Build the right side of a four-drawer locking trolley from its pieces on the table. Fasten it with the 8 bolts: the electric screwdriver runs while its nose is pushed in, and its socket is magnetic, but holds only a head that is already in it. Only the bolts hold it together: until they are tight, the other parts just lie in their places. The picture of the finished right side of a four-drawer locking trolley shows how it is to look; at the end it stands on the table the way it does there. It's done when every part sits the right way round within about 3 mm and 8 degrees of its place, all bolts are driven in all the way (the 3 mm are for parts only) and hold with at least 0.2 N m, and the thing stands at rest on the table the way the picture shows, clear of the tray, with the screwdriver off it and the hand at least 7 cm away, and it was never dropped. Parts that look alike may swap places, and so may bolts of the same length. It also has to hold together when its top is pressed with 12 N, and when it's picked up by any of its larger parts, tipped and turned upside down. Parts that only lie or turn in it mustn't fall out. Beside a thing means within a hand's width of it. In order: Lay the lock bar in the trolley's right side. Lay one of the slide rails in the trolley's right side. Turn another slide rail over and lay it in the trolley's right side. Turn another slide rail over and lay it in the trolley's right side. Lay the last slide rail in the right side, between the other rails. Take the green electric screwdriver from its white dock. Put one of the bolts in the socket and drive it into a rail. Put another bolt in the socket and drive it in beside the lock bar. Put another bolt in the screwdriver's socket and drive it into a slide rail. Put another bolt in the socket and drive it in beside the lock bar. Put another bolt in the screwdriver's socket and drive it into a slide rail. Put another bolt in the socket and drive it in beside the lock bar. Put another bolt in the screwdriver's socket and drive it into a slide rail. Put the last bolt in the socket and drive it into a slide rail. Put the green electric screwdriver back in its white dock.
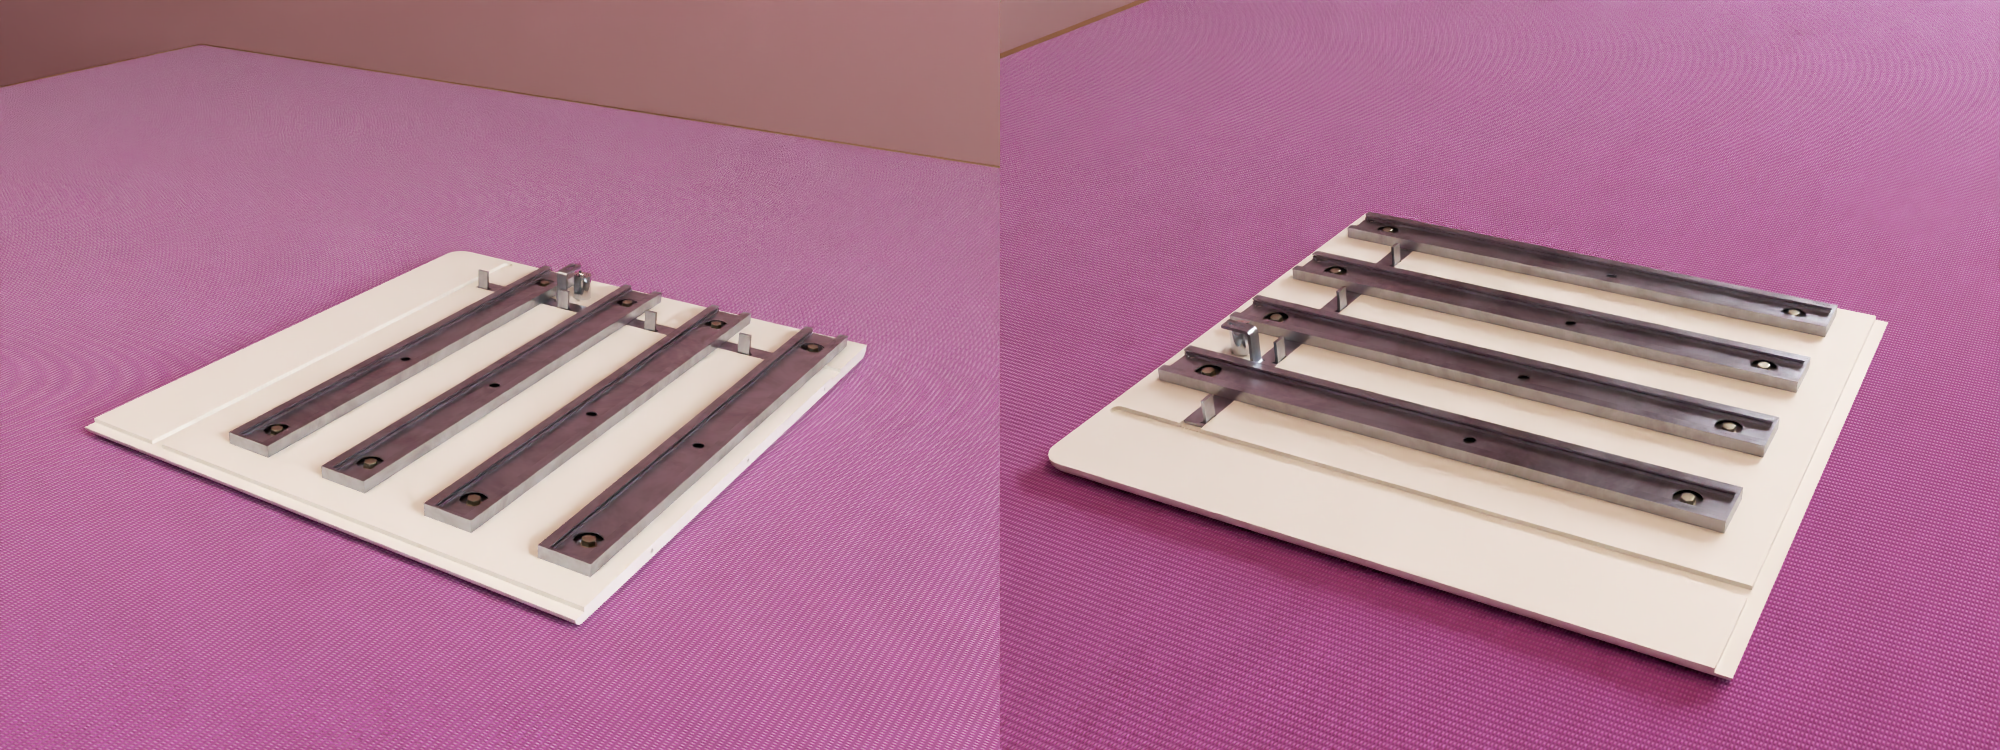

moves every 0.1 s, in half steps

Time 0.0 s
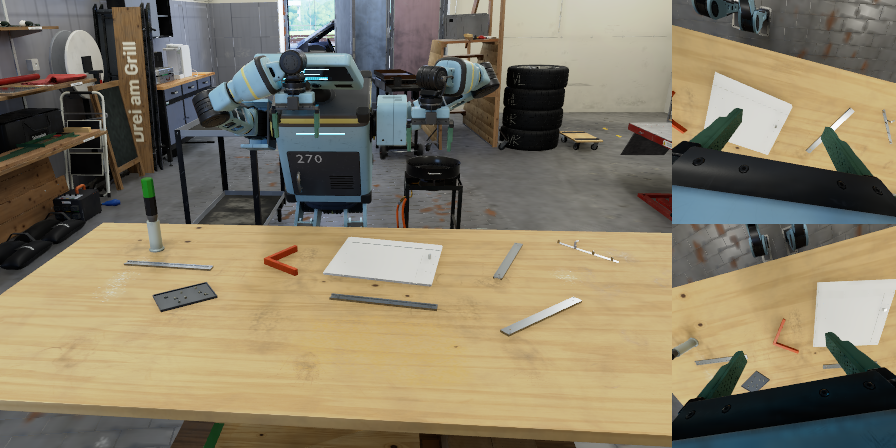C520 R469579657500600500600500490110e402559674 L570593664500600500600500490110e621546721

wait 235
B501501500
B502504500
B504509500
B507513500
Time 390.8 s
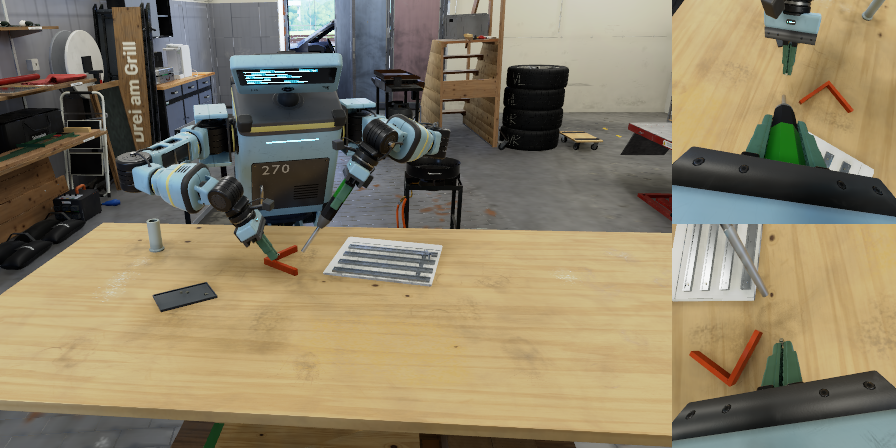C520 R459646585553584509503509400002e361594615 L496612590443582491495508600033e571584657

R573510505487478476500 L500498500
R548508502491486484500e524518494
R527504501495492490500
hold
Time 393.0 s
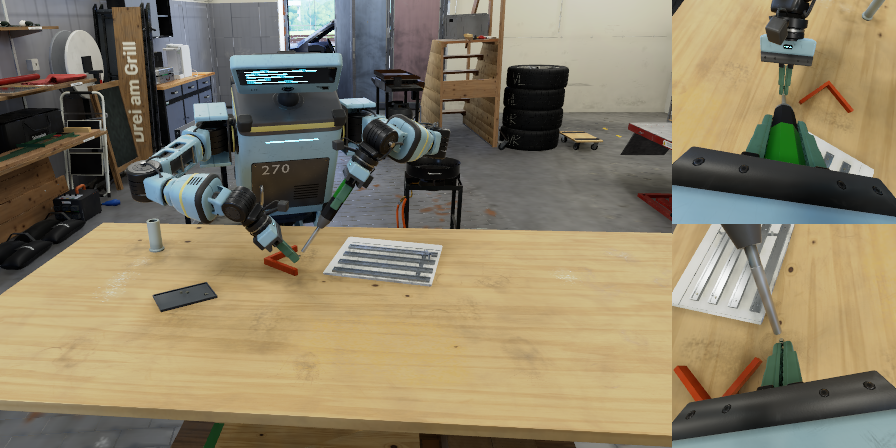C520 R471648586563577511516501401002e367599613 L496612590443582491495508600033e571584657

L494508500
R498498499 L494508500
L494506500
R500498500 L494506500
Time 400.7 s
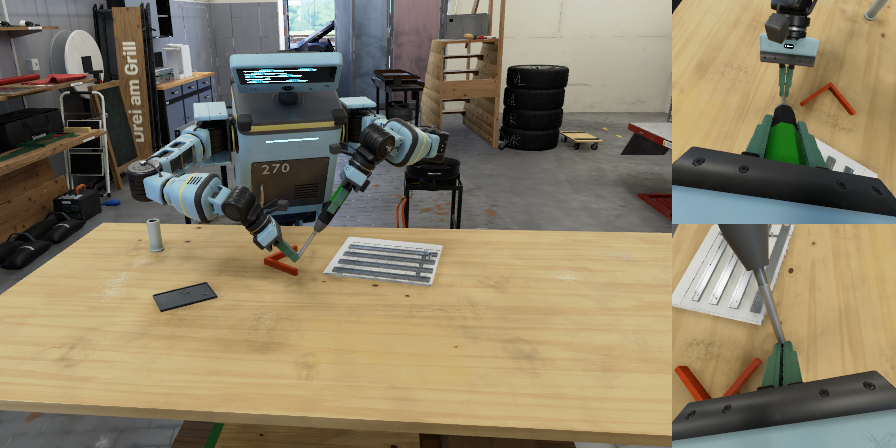C520 R471647586563577511516501401002e367598614 L494614590443582490495508600033e570586656

R498500499499500502514
R500502500499500502512 L500500500
hold
L499498502
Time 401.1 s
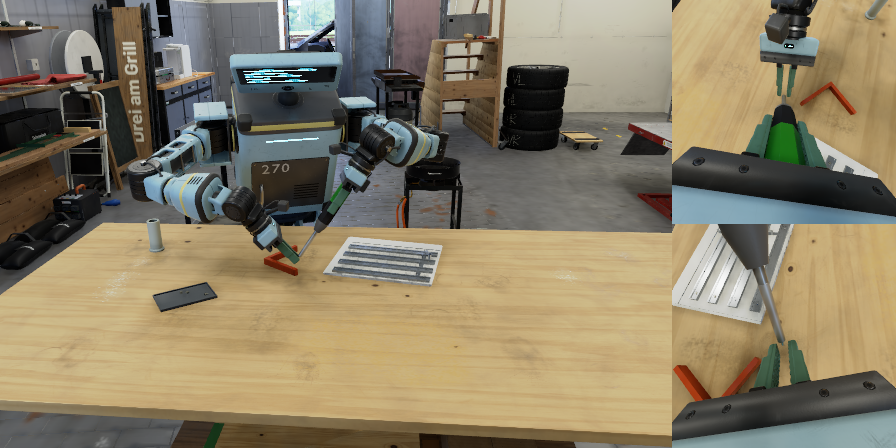C520 R471648586562577511516501401014e367598613 L494615590443582490495508600033e569586656

hold
R496496501 L503494503498502499500
R489492500 L509488505499504497500
R477490498506508502500 L514484516497510490500
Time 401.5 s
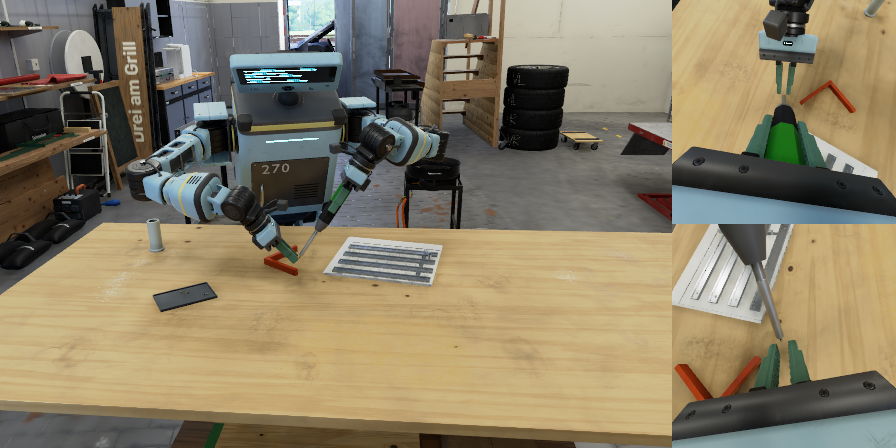C520 R470647586562577511516501401014e366598614 L494614590444582491496509600033e570585656

R466490494514518507500 L517486530492518482500e510472508
R454496492522532514500 L519494547487532470500
R448502490531546520500 L520502563485546459500
R446508489536556524500 L519510571487556453500
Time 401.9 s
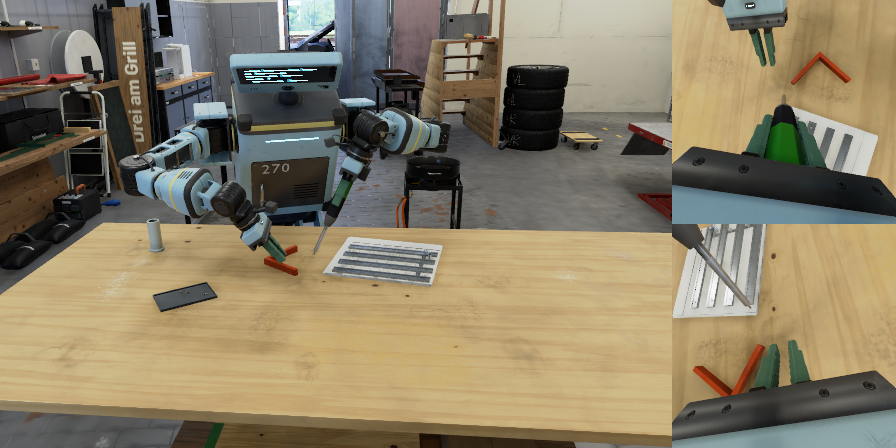C520 R462646584558581510498514401014e361594615 L498612598458590494516514598033e571579658

R445510487535562526500 L520512573492558452500
R445510487535566526500 L518516568497556456500
R447508487534566525500 L513522558498548463500e489478494
R446510485532568524500e489476502 L508528541501534475500
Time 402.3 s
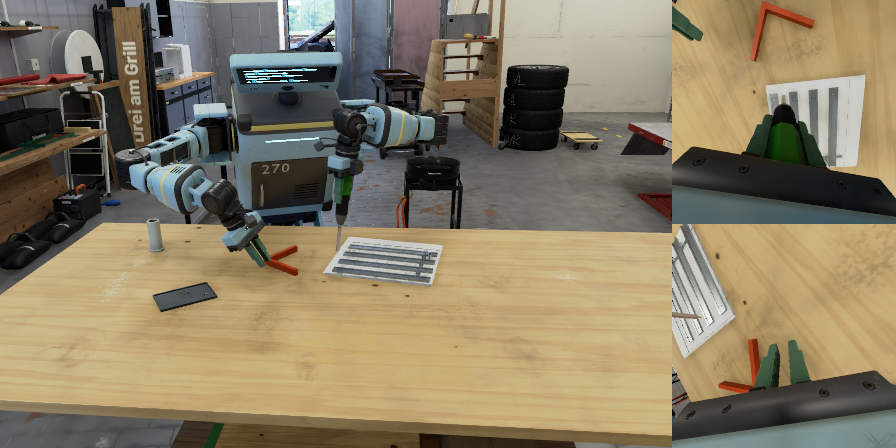C520 R449648581545589508444535425014e358590616 L502617614492600499562505579033e570574657

R448510485528570523500 L506530524501520485500
R449508488525570524500 L504526512501510492500
R448508490523570523500 L501520504
R447508487522572523500 L500510500
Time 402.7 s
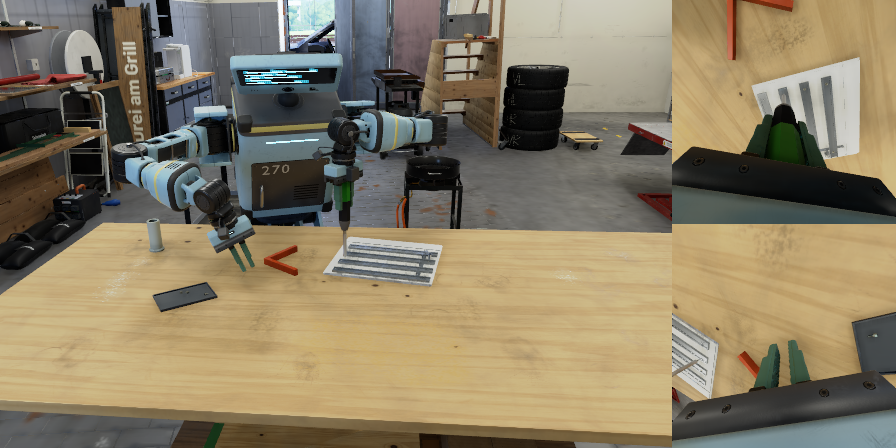C520 R437651578533594505410533471014e355586617 L503623617500600500569500572033e570575656

R445508487519574524500 L500504500
R445508487515574523500e494482504
R446510489511574521500
R446510489510574520500
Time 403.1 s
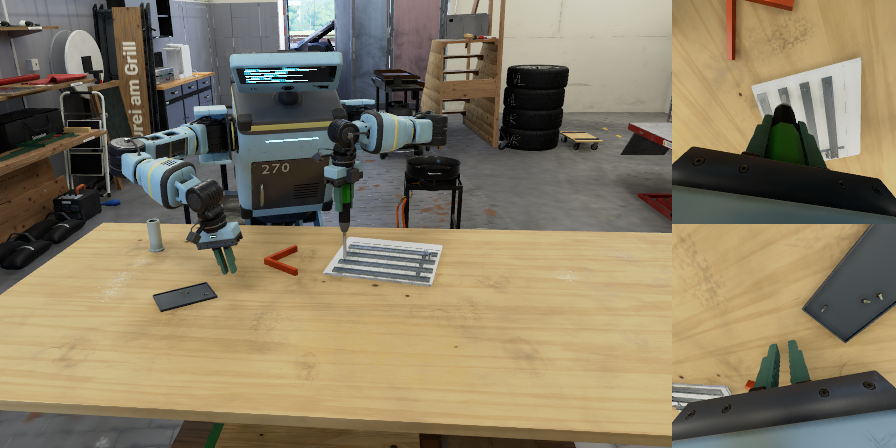C520 R425652575519598502405518527014e354583618 L503623617500600500569500572033e570575657

R446512491510576520500
R449510488506572519500
R455514490502566518500e498492499
R465518492501552515500 Le498500499
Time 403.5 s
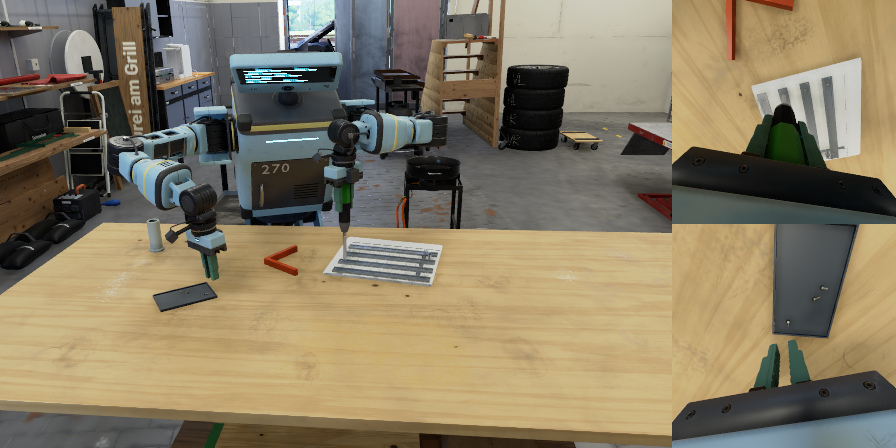C520 R415655573507600501428504569014e352582619 L503624617500600500569500572033e570576656

R474522495500536511500e503504499 L499496502
R487518495499520504500
R492526504501508503500
R501508498
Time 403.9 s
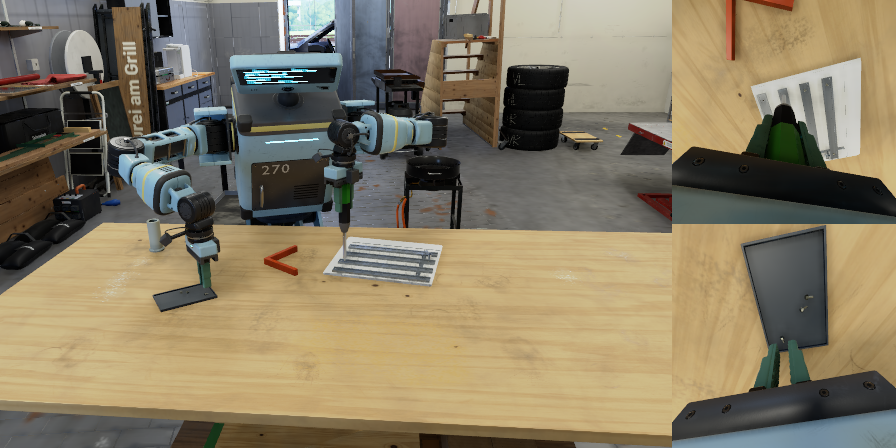C520 R411660572501600500446500584014e353583619 L503624617500600500569500572033e570576656

hold
hold
hold
hold
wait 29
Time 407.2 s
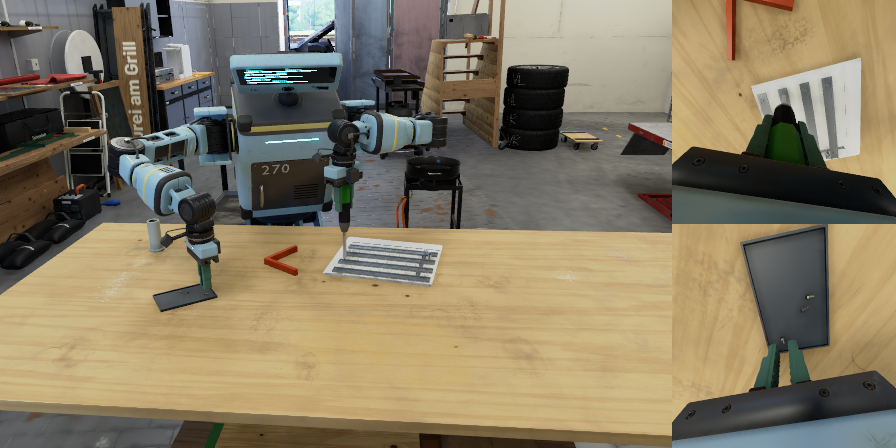C520 R411660572500600500446500584014e353583619 L503623617500600500569500572033e570576656

R500504500 L500500500
R500508500 L502502501
R500514500 L502506501
R500518500 L502510501
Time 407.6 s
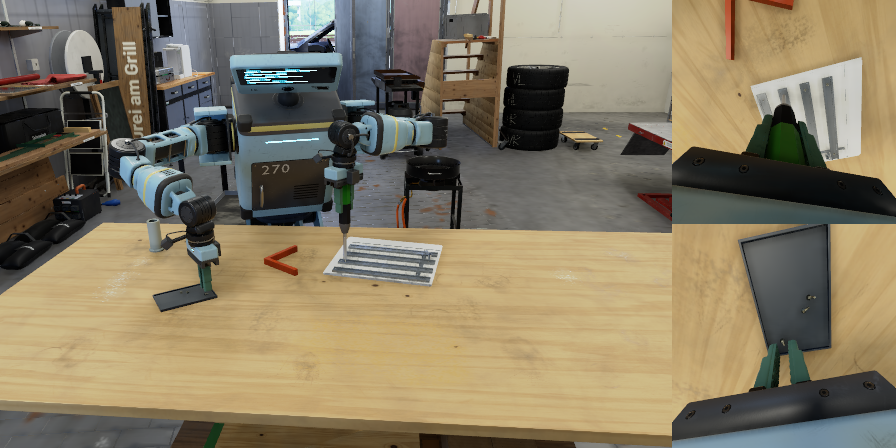C520 R411663572500600500446500584014e353584618 L503625617500600500569500572033e570576657

R500520500500502500500 L500510500
R500518500 L500506500
R500514500 L500502500
R500508500 L500500500
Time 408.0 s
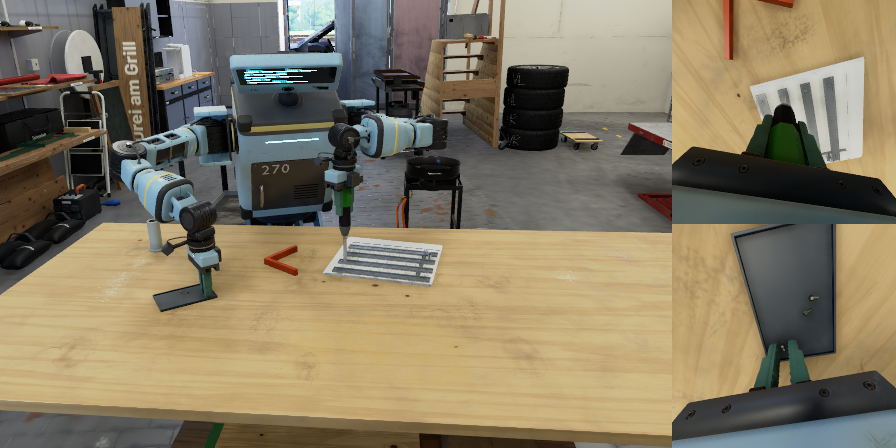C520 R411666572500600500447500585014e354586618 L503626617500600500569500572033e570578657

R500504500
hold
R500500500500500500486
hold
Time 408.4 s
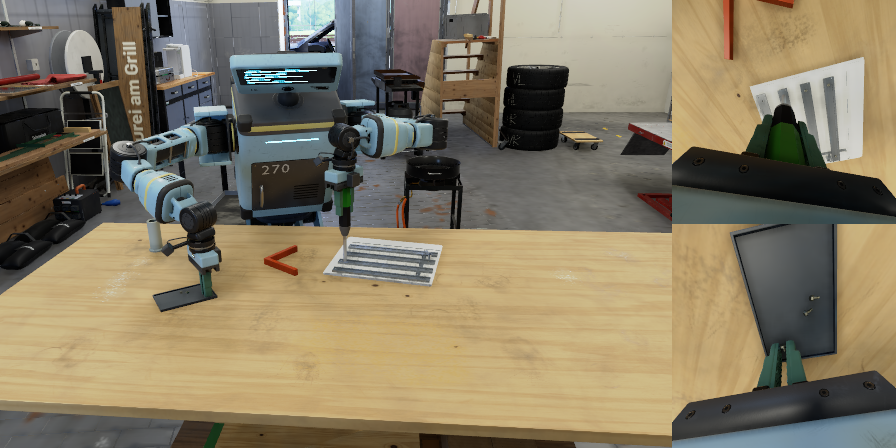C520 R411666572500600500447500585006e354586618 L503626617500600500569500572033e570578657

hold
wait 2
R498500499
R494498498
R491498497
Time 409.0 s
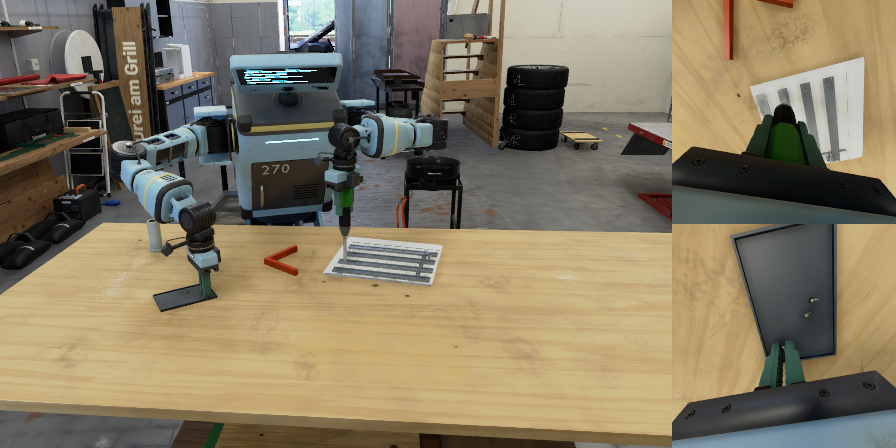C520 R410666572500600500447500585006e354586618 L503626617500600500569500572033e570578657

R491500497500500500515
R492502497500500500507
hold
R500500500
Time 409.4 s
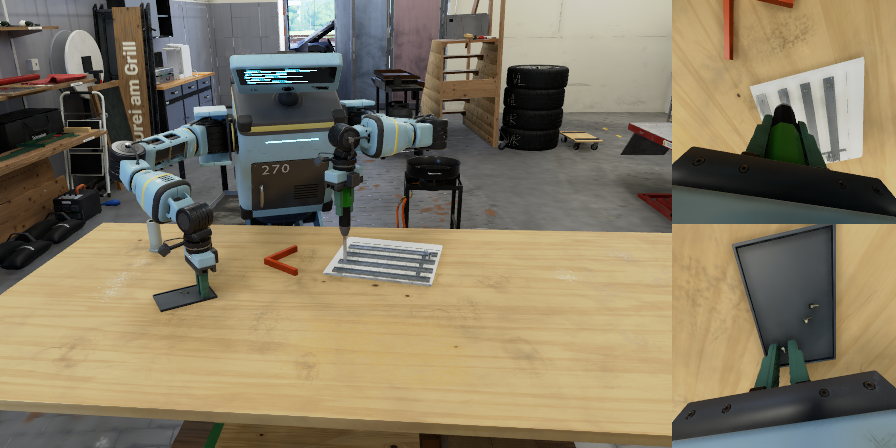C520 R409666571500600500447500585013e353586619 L503626617500600500569500572033e570578657

hold
R500496500
R502490501
R503482503
R505478504500500500503
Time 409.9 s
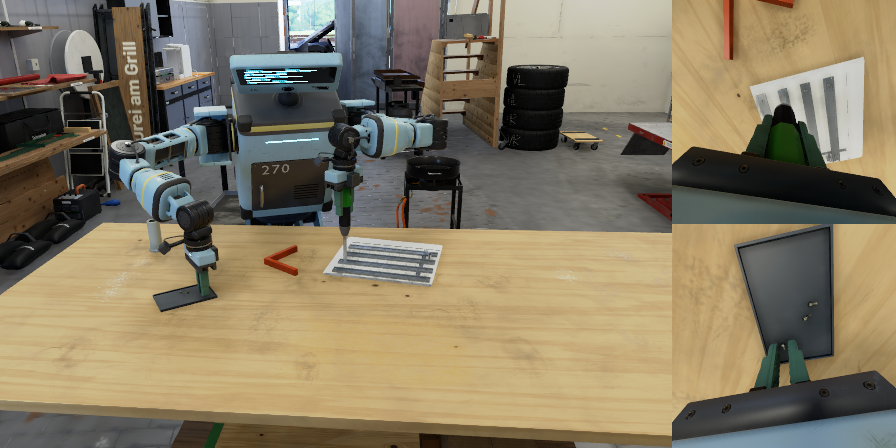C520 R409665572500600500447500585013e353585619 L503626617500600500569500572033e570578657

R505478504
R507482505500500500496
R506488502
hold
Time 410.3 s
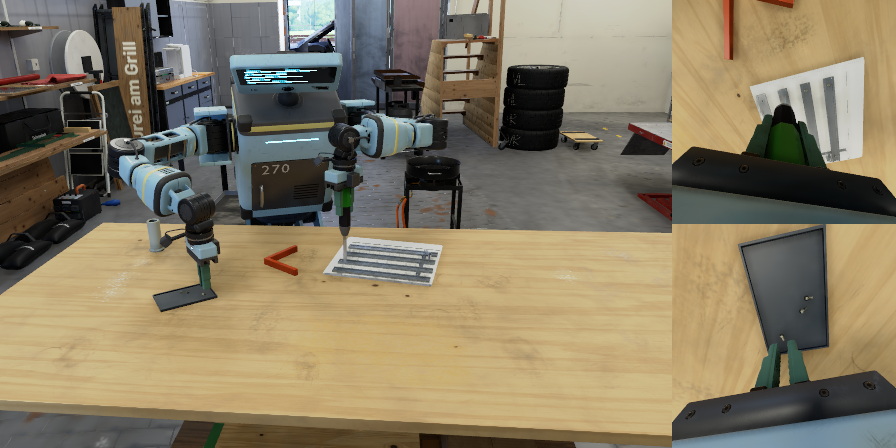C520 R410660572500600500447500584012e352584619 L503626617500600500569500572033e570578657

hold
hold
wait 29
R500504500 L500502500
R500508500500502500500 L500508500
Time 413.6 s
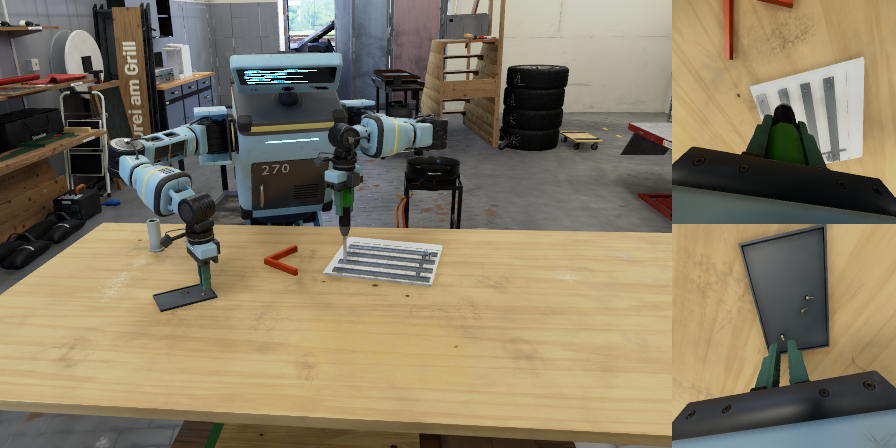C520 R410661572500600500447500585012e353584619 L503626617500600500569500572033e570578657

R502514501500504500500 L500512500e500500500
R504520501500504500500 L500514500
R502522501500504500500
R500520500 L500512500
